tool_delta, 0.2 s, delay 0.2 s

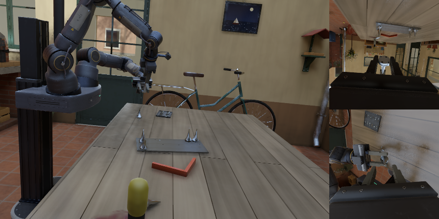R -83 143 1284, -13 84 53, 28 54 -79, 44. L -92 217 1329, 22 31 -92, 97 0 24, 32. Base. Camera 415, 2 23 97, 100 -9 0

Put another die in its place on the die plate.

R501502543500499499500 L500500500500500500468 B500500500
